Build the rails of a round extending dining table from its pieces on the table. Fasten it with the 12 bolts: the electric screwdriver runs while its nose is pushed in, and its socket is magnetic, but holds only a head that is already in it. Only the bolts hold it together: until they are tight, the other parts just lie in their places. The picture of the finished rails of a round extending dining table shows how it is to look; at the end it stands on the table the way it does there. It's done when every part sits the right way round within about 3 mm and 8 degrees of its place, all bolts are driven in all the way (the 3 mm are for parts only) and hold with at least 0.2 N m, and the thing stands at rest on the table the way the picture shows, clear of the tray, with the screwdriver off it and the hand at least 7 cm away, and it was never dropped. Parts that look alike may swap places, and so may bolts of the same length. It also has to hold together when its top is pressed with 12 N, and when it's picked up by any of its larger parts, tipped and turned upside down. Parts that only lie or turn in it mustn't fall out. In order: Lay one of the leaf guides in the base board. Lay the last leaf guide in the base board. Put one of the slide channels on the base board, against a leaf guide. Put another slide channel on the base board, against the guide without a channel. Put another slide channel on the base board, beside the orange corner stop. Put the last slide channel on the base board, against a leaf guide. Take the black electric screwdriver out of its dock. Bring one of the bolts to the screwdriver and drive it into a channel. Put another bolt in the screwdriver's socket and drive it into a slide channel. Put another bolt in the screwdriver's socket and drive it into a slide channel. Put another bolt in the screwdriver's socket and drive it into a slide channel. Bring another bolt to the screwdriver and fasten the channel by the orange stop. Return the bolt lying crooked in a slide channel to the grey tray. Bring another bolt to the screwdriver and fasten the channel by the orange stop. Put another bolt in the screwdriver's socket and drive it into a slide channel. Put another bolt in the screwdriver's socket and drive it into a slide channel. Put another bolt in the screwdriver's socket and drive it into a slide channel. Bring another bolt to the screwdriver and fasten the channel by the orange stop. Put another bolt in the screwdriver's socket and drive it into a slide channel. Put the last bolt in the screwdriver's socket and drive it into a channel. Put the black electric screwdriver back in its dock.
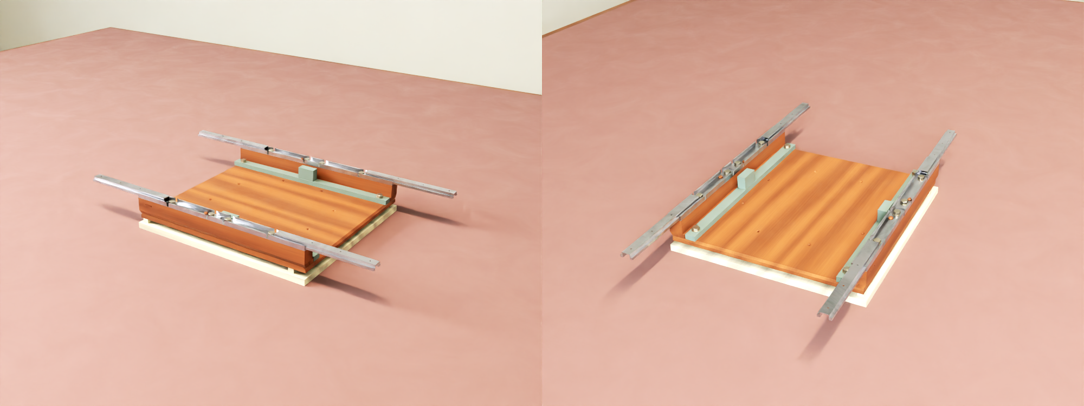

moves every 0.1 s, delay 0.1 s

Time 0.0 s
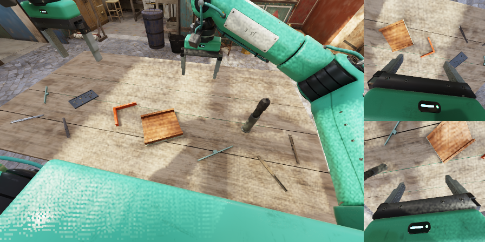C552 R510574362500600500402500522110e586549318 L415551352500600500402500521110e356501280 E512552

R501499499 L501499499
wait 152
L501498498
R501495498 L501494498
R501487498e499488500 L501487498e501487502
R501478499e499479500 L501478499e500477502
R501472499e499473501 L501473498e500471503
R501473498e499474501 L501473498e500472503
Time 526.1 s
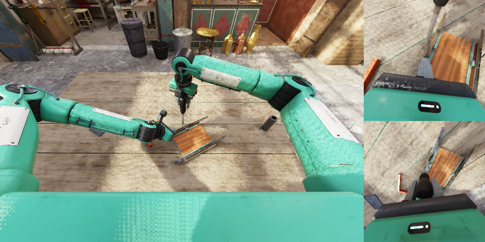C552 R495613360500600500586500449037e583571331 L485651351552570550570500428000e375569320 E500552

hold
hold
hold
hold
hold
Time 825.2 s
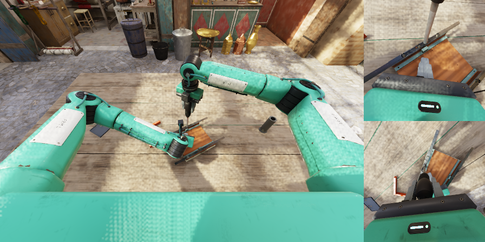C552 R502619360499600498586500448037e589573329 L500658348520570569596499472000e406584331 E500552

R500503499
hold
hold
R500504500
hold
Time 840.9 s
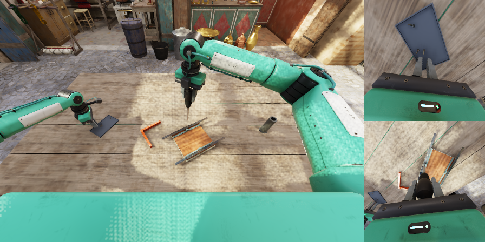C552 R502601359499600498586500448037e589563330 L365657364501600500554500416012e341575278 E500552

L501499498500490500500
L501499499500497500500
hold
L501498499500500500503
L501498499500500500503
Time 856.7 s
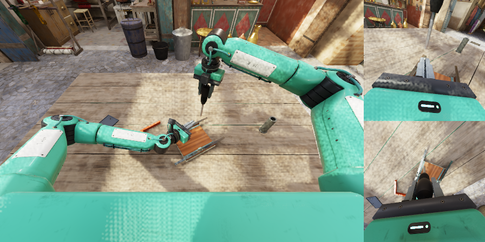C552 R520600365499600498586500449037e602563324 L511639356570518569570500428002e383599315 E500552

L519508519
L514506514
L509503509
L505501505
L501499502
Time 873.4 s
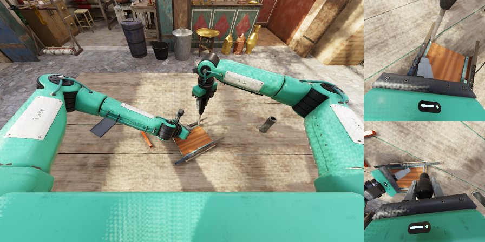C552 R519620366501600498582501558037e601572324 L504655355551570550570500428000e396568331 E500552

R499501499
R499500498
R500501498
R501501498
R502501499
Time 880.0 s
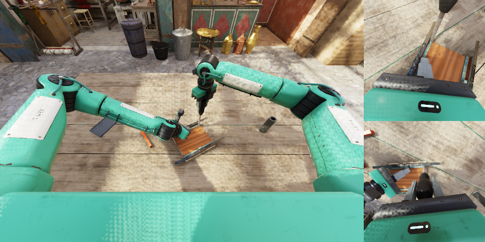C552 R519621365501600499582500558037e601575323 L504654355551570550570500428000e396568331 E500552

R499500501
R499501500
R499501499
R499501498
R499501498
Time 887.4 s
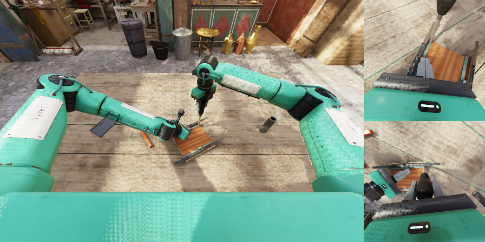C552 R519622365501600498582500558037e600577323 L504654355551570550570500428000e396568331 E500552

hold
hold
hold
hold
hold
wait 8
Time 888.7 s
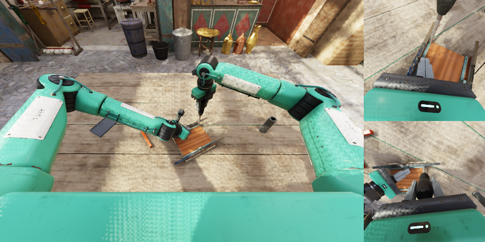C552 R519622365501600498582500558037e600577323 L504654355551570550570500428000e396568331 E500552

hold
hold
hold
hold
hold
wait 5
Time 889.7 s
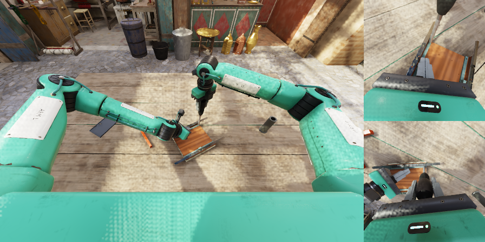C552 R519622365501600498582500558037e600577323 L504654355551570550570500428000e396568331 E500552

hold
hold
hold
hold
hold
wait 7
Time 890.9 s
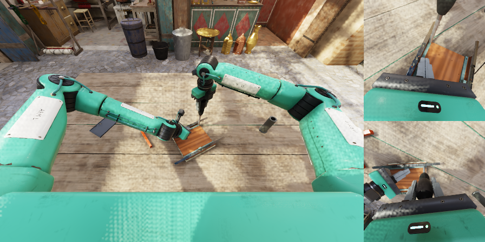C552 R519622365501600498582500558037e600577323 L504654355551570550570500428000e396568331 E500552

hold
hold
hold
hold
hold
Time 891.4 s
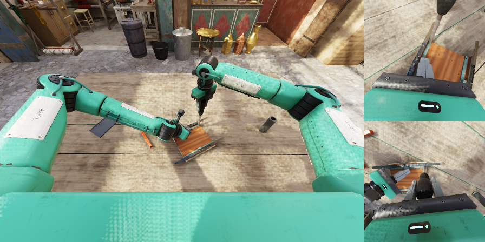C552 R519622365501600498582500558037e600577323 L504654355551570550570500428000e396568331 E500552

hold
hold
hold
hold
hold
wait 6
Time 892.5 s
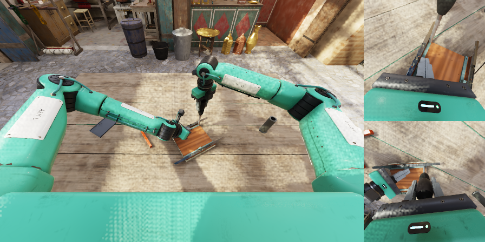C552 R519622365501600498582500558037e600577323 L504654355551570550570500428000e396568331 E500552

hold
hold
hold
hold
hold
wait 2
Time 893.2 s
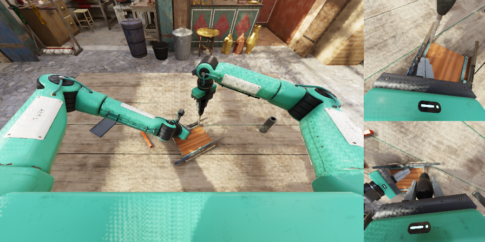C552 R519622365501600498582500558037e600577323 L504654355551570550570500428000e396568331 E500552

hold
hold
hold
hold
hold
hold
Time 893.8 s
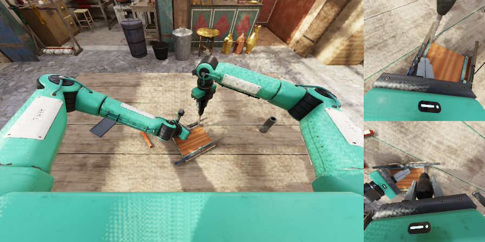C552 R519622365501600498582500558037e600577323 L504654355551570550570500428000e396568331 E500552

hold
hold
hold
hold
hold
hold
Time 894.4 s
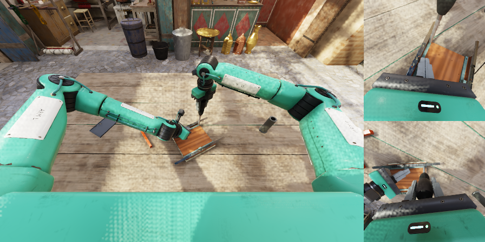C552 R519622365501600498582500558037e600577323 L504654355551570550570500428000e396568331 E500552

hold
hold
hold
hold
hold
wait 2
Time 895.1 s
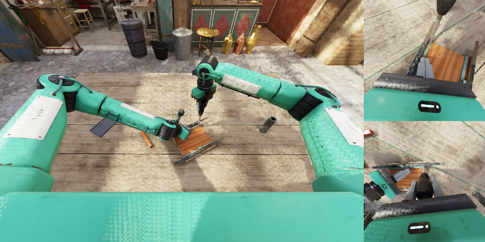C552 R519622365501600498582500558037e600577323 L504654355551570550570500428000e396568331 E500552

hold
hold
hold
hold
hold
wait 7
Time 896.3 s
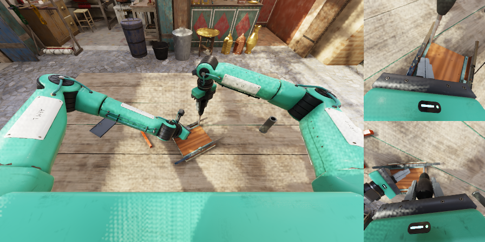C552 R519622365501600498582500558037e600577323 L504654355551570550570500428000e396568331 E500552

L500498499
L503495499
L508493500
L518495500
L524500500
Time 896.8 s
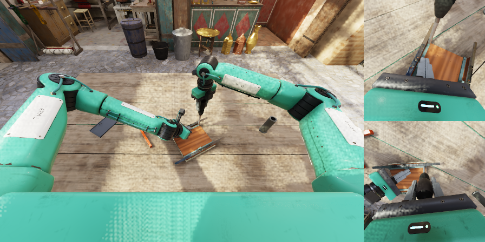C552 R519622365501600498582500558037e600577323 L506653355551570550570500428000e398567331 E500552

L522506500499501500500
L514511501
L505513500500500500500
L501512499
L499509499
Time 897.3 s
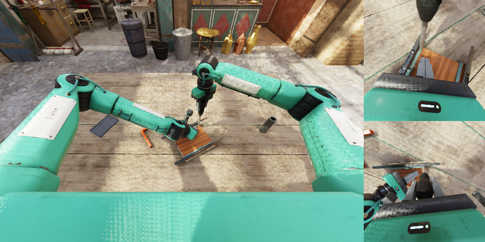C552 R519622365501600498582500558037e600577323 L514657355551571549569500428000e406571333 E500552

L500507499
hold
hold
L499506499
hold
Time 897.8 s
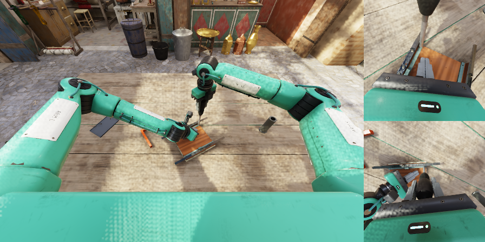C552 R519622366501600498582500558037e600577323 L514659355552570550569500428000e406573333 E500552

hold
hold
hold
hold
hold
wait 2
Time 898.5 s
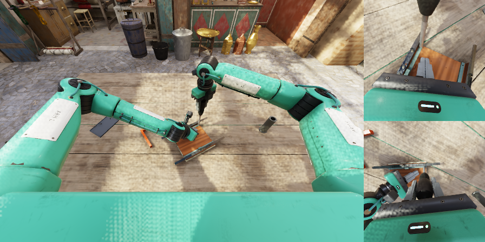C552 R519622366501600498582500558037e600577323 L514658355552570550569500428000e406573333 E500552

hold
hold
hold
hold
hold
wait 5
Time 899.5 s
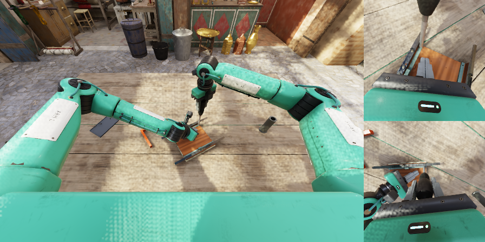C552 R519622366501600498582500558037e600577323 L514658355552570550569500428000e406573333 E500552

hold
hold
hold
hold
hold
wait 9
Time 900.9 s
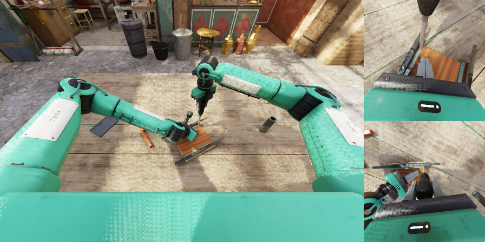C552 R519622366501600498582500558037e600577323 L514658355552570550569500428000e406573333 E500552

hold
hold
hold
hold
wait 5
R500504500
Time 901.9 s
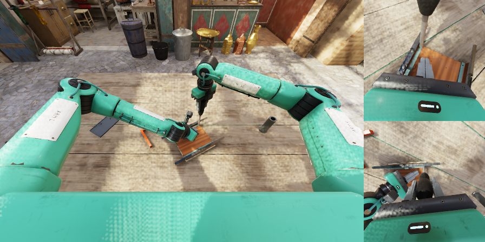C552 R519622366501600498582500558037e600577323 L514658355552570550569500428000e406573333 E500552

R500505500
hold
hold
hold
R500503499
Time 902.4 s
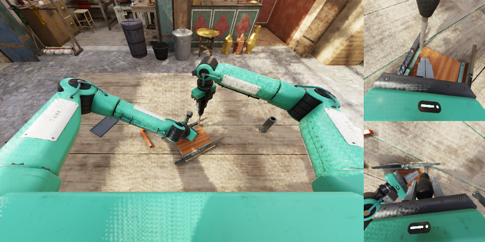C552 R519623366501600498582500558037e600577324 L514658356552570550569500428000e406573333 E500552

hold
R500504500
hold
hold
hold
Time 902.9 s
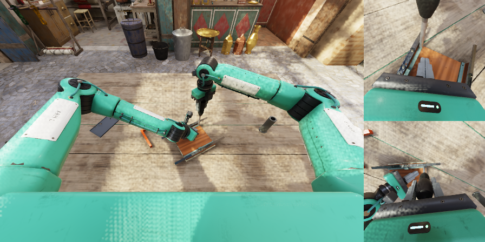C552 R519623366501600498582500558037e600577324 L514658356552570550569500428000e406573334 E500552

hold
R500503499
R500504499
hold
R500503500
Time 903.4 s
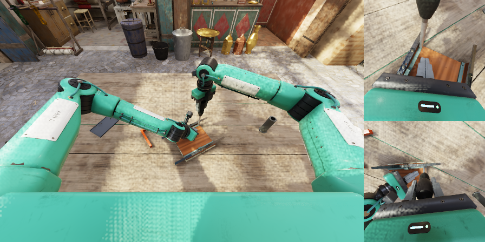C552 R519623366501600499582500558037e600577323 L514658356552570550569500428000e406573334 E500552

hold
hold
R500504500
hold
R500503499
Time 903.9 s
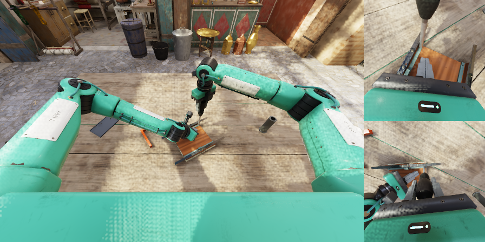C552 R519623366501600498582500558037e600577324 L514658356552570550569500428000e406573334 E500552

hold
R500503500
R500504500
hold
hold
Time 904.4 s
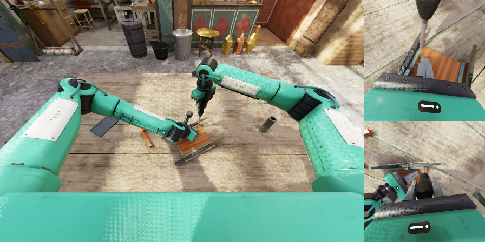C552 R519623366501600498582500558037e600578324 L514658356552570550569500428000e406573334 E500552

hold
hold
hold
hold
hold
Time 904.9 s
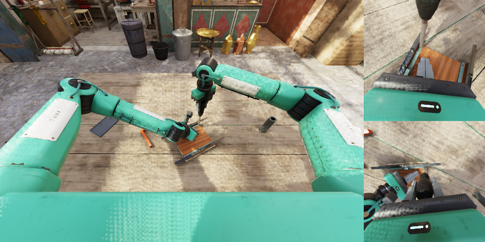C552 R519624366501600498582500558037e600578323 L514658356552570550569500428000e406573333 E500552

R500504499
hold
hold
R500503500
hold
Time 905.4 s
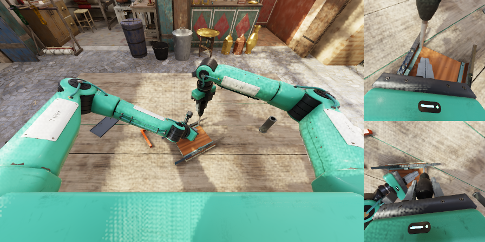C552 R519624366501600499582500558037e600578323 L514658356552570550569500428000e406573334 E500552

hold
hold
R500504499
hold
hold
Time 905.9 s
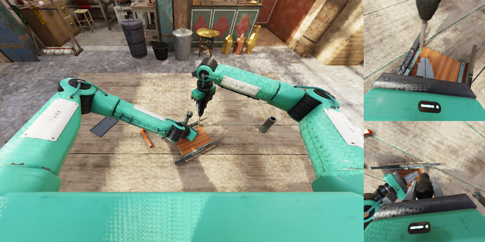C552 R519624366501600499582500558037e600578323 L514658356552570550569500428000e406573334 E500552

R500503500
hold
hold
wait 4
Re498508499
hold
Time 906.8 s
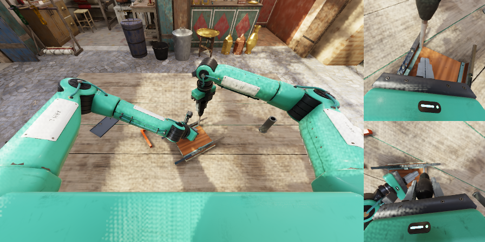C552 R519624366501600498582500558037e600578323 L514658356552570550569500428000e406573334 E500552

hold
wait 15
R500502499
R500498499
R500494500
R500492500
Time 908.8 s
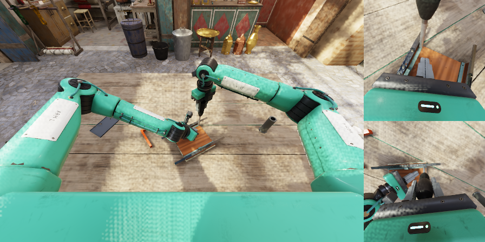C552 R519623366501600499582500558037e600579323 L514659355552570550569500428000e406573333 E500552

R500485500
R500475499
R499467498e499481504 L499503498
R500460498e501468505 L500495498500500500500
R500459498e501465504 L498485496
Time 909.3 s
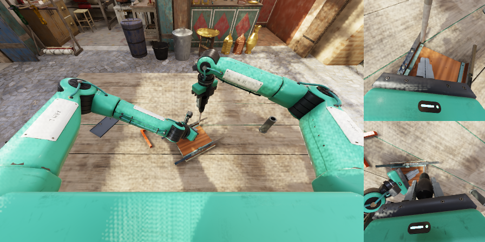C552 R519614365502600499582500558037e600574324 L514659355552570550569500428000e406573333 E500552

R500467499e501469502 L492474490
R500477499e500475501 L482470483499499499500
R500490498 L469475477494494496500
R499496499 L459481480488486492500
L455492490480476487500
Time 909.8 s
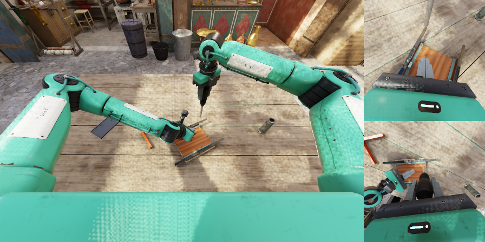C552 R519603365501600499582500558037e600563325 L507650349552570549572496430000e397568331 E500552

L456499501474468483506
L455502507472464482500
L456501508473463483500
L457501507473462484500
L458501506474461484505
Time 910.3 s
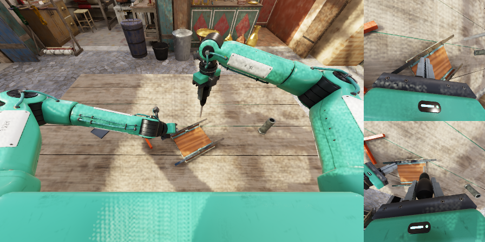C552 R519603365502600498582500558037e601563324 L484648349546577544588454490002e372573317 E500552

L457502507475460485500
L456503508476460486500
L456503508477459487500
L457502507477459488504
L456501508478458488500
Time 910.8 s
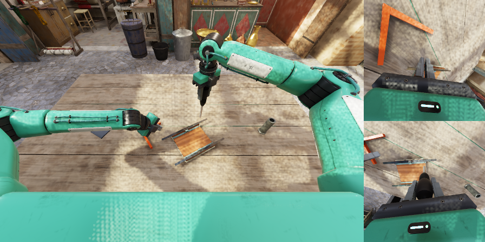C552 R519603365502600498582500558037e601563325 L461650354538585537550448569004e357576302 E500552

L456501508479457489500
L457501508480457490500e486497485
Re500500501 L457501507480456491503
L456500507481455491500e489498486
L457499506482456492500
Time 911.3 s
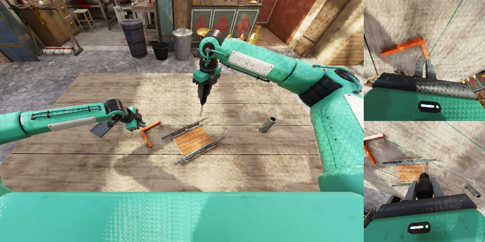C552 R519599365502600498582500558037e601558325 L436646359528592528465483592008e346571290 E500552

L457500506483455493500
L458503505483454494500
L459501506485454495500e496497493
L459502505486454496503
L458502506487453497500
